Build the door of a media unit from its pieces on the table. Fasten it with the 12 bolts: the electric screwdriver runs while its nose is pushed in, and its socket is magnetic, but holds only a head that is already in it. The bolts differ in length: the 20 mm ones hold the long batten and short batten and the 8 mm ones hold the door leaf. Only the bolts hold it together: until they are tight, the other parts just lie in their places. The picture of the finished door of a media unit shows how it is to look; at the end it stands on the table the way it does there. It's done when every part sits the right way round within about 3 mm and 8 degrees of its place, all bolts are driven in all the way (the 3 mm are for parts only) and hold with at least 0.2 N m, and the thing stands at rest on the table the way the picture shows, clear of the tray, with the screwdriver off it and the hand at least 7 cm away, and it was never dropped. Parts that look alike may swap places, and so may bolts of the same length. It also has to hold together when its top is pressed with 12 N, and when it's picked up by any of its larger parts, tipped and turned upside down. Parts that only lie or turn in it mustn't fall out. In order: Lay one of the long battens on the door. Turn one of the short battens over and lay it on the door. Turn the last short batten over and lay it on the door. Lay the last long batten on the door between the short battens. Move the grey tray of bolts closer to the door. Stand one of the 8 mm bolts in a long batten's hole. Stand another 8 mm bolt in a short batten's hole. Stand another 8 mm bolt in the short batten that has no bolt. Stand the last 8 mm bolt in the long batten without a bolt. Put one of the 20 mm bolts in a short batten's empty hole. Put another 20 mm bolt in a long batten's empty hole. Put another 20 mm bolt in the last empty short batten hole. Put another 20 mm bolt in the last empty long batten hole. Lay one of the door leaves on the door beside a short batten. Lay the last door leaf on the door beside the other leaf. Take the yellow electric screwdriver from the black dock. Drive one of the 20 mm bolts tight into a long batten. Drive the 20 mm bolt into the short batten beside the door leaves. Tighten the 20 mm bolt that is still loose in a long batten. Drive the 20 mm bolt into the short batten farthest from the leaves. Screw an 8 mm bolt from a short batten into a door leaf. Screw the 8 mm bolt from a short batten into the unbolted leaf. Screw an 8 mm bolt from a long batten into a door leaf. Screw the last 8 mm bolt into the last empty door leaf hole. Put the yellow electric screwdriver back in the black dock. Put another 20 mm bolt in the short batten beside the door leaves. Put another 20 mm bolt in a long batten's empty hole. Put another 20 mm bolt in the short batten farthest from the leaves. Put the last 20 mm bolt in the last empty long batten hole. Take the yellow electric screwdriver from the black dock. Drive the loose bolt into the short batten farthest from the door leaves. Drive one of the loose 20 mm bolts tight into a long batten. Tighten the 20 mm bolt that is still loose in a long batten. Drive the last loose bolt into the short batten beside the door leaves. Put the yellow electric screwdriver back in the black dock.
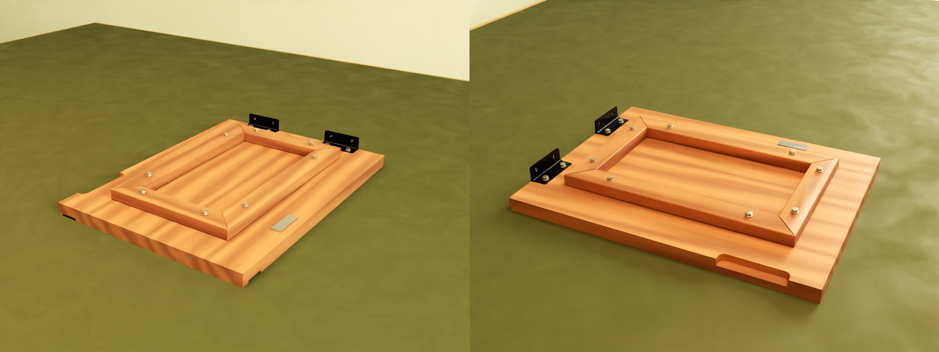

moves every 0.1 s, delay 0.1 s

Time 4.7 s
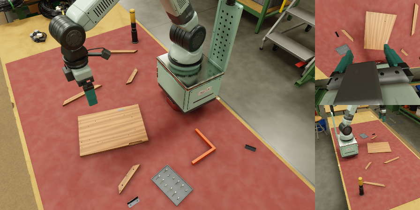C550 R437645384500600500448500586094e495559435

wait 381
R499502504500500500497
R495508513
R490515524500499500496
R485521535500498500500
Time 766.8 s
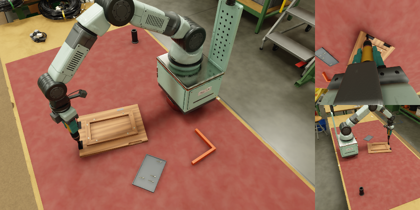C550 R410694383499600499421500561032e463589425

hold
hold
hold
hold
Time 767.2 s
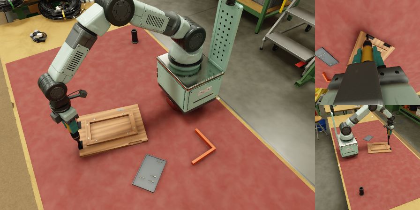C550 R410694383499600499421499562032e463589425

Re501502496
hold
hold
hold
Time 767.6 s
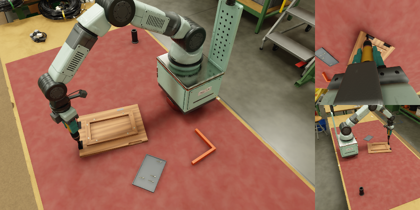C550 R410694383499600499421499561032e464589424

hold
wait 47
R501502500499499500500
R501496500499496500500
R501490501500496500500
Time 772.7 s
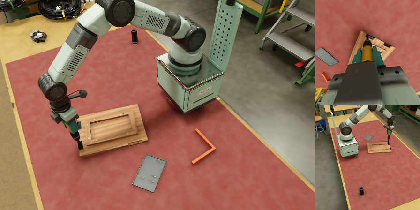C550 R410693383498600499420499561032e464588425

R500485501500500499500
R502480504500503499500
R508484509
R514490514
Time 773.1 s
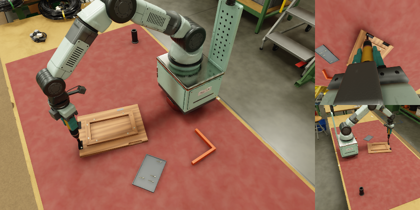C550 R411688384499600499420500560032e466584427

R516493516500501500500
R515495514
R509501509
R504505504
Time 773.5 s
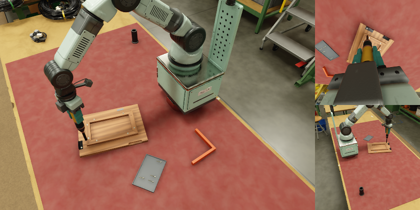C550 R417686390499600499421500561032e470578430

hold
hold
R500499500
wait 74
R499500503
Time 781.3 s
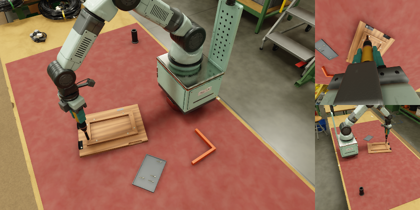C550 R417687391499600499421500561032e470578430

R497501508
R497501509
R498501505
R499501501
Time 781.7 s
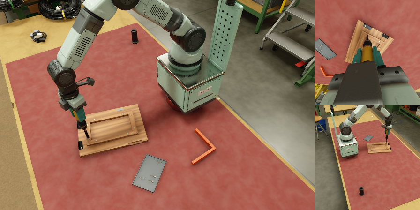C550 R417688394499600499421500561032e469578431

R500501500
R500501500
R500501500
R500501500
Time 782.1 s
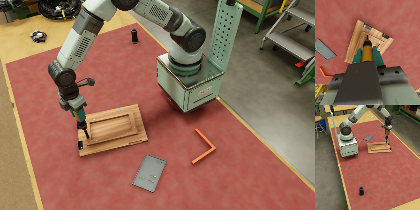C550 R417689394499600499421500561032e469579431

R500501500
hold
hold
hold
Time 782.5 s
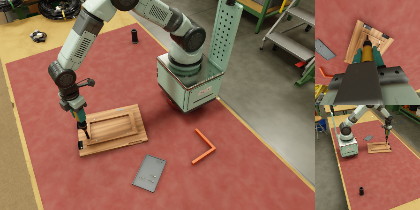C550 R417689394499600499421500561032e468579431

hold
hold
hold
hold
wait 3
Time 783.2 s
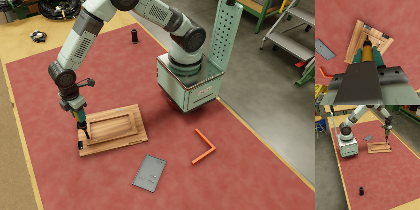C550 R417689394499600499421500561032e468579431

hold
R500500500
R500501500
hold
R500501500500499500500
R500501500500493500500
R500501500500485500500
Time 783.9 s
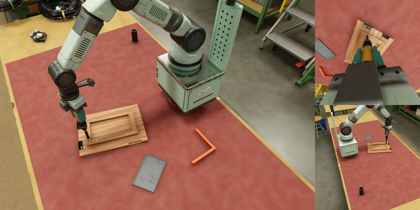C550 R417689394499600499419500558032e468579431

R500501500500481500500
R500500500500481500500
R500500500500481500500
R500500500500483500500
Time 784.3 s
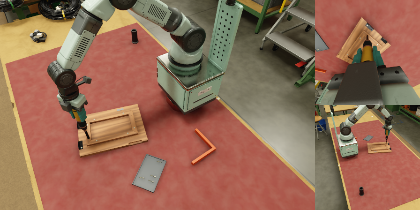C550 R417690393499600499406500534032e467580433

R500501501500496500500
R500501501500511501500
R500500500500518501500
R499500500500519500500
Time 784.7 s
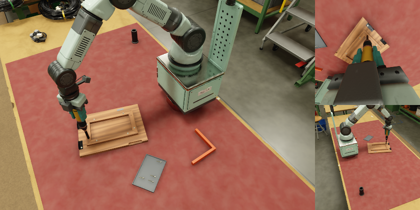C550 R417689394499600499408500540032e467579433

R499500500500520500500
R500500500500518500500
R500500499500511500500
R500500500500505500500
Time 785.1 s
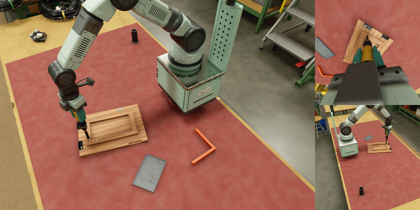C550 R416689394499600498421500561032e468579431

hold
hold
hold
hold
hold
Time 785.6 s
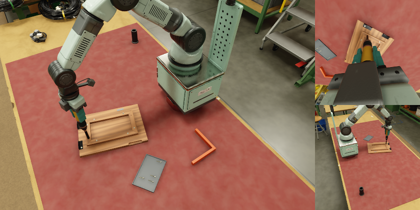C550 R416689394499600498421500562032e468579431

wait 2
R500497500
R500489500
R500482499
R501479499
R498483503
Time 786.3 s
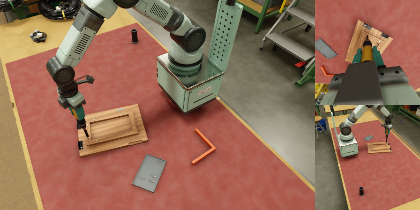C550 R417684394499600499421500562032e470577432

R490489512
R480497523
R473500531
R472501532501500500500
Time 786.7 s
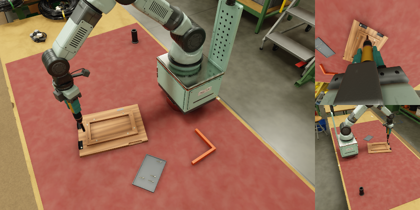C550 R410682402499600499421500561032e468577437

R476503528
R484506519
R492510512
R497512505
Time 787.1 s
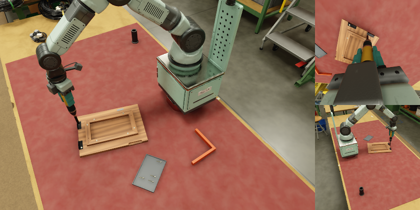C550 R402685411499600499421500562032e463580441

R500514501
R501512501
hold
R500500500
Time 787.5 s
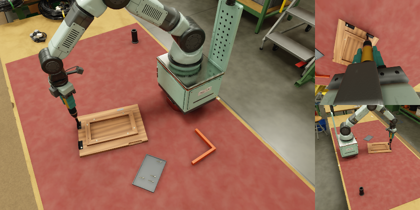C550 R402689411499600500421500561032e461582440

hold
hold
R500499500
hold
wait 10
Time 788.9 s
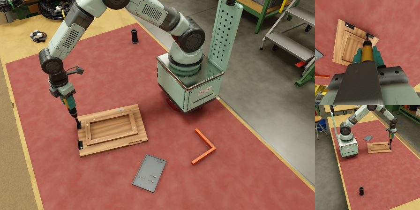C550 R402689411499600500421500561032e461582440

hold
hold
hold
hold
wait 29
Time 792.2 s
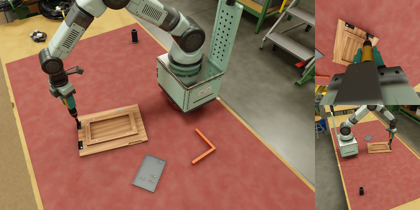C550 R402689411499600500421500561032e461582440

hold
hold
hold
hold
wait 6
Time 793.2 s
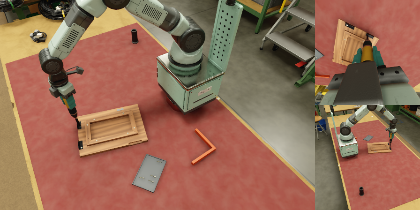C550 R402689411499600500421500561032e461582440

hold
hold
hold
hold
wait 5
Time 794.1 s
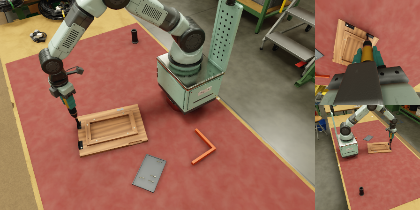C550 R402689411499600500421500561032e461582440

hold
hold
hold
hold
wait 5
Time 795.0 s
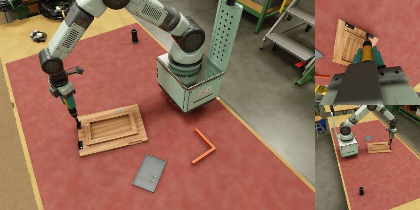C550 R402689411499600500421500561032e461582440

hold
hold
hold
hold
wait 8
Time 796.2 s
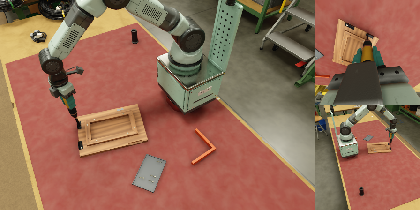C550 R402689411499600500421500561032e461582440

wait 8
R499500500
R498500500
hold
R499500500
R500501500
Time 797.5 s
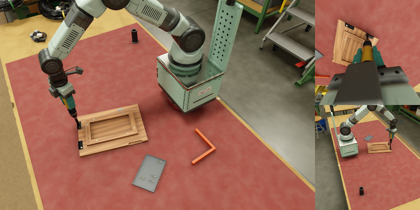C550 R402690411499600500421500561032e461583440

hold
R500500500
R500500500
R500500500
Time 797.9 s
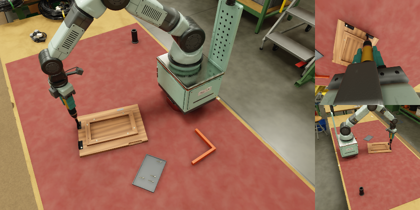C550 R402690411499600500421500561032e461583440

R500500500
R500501500
hold
R500500500
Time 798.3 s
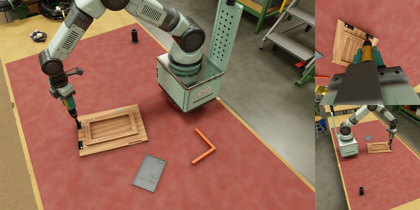C550 R402691411499600500421500561032e461583440

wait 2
R500501500
hold
R500500500
R501500500
hold
